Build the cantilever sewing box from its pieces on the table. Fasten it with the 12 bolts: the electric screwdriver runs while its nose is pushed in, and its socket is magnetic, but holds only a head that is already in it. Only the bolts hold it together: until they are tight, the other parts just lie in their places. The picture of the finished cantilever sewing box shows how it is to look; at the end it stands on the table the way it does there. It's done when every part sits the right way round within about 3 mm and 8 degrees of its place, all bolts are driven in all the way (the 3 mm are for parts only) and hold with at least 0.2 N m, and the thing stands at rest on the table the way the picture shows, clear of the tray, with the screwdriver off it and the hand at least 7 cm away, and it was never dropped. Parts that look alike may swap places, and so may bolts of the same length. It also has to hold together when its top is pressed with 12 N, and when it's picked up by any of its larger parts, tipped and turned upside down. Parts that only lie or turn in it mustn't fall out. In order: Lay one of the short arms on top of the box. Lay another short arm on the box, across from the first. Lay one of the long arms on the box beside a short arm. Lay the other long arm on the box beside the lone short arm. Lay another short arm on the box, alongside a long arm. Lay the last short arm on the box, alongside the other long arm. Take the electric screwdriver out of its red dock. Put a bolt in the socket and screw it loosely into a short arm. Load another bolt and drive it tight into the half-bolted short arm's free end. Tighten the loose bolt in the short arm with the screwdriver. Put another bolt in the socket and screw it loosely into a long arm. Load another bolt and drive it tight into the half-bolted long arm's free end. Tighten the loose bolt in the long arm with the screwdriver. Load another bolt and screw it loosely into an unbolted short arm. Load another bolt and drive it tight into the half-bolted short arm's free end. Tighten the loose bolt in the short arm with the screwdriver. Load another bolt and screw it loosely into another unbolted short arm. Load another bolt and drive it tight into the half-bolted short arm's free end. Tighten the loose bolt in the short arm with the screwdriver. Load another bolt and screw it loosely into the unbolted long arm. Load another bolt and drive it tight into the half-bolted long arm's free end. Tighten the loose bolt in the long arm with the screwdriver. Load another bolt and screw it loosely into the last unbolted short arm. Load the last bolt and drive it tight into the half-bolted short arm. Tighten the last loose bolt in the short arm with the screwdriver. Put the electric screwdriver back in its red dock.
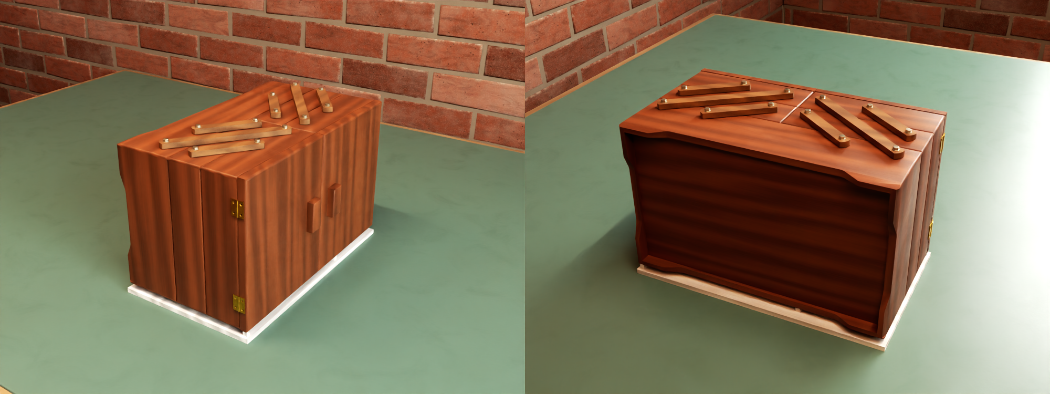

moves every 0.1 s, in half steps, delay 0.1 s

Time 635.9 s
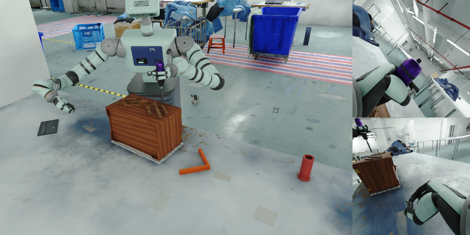C530 R364659556573561531531512406000t515534589i516545590m506538553e334646635 L467599512409493459459498591000t510467598i517471599m505464569e547641591

R538474502505498486500 L487488515500504504500
R540472502507498486500e511508485 L473480523500510508500
R540472502507498486500 L460472534501514514500
R538472502505498486500 L448466543501516518500
R536472500505500488500 L442464547501520520500e447526491
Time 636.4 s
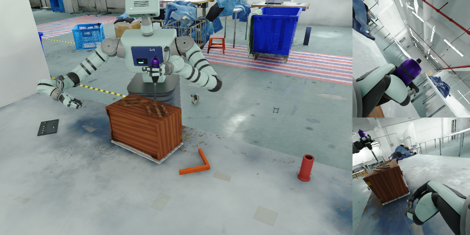C530 R375652556579549536534514407000t515534589i516545590m506538553e335647633 L458593520407483469469493595000t510467598i517471599m505464569e541644589

R536470500505500488500 L440464547501520522500
R536470500505498486500 L438466545501520522500
R538472500505498486500 L436470546501522522500
R538474500507498488500 L436470544501522522500
R538472502507498488500 L436472544501520522500
